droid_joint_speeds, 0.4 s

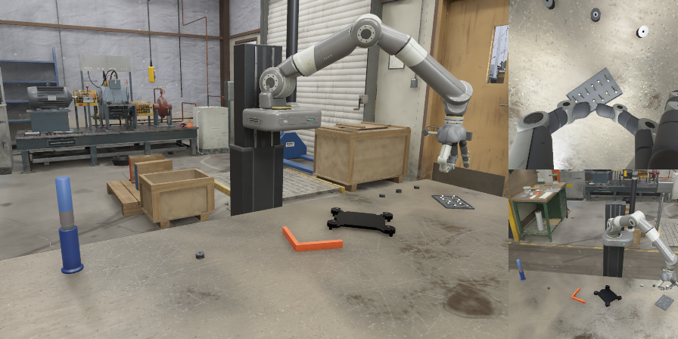R joints -28 57 22 76 -41 60 -65, 560 429 118, 0 -2 -100, -25 97 -2, 8, tips 0 -17 158, 30 125 157, 0 14 160, -30 125 157. Torso joints 809. Base. Camera 1342 -880 426, -84 50 -22, 51 86 0

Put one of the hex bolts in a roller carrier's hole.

[-0.09, 0.40, 0.13, -0.49, -0.24, 0.15, -0.99, 0.95, 0.000, 0.000, 0.000, 0.000, 0.000, 0.000, 0.000, 0.000, 0.000, 0.000, 0.000, 0.000, 0.000, 0.000, 0.000, 0.000]
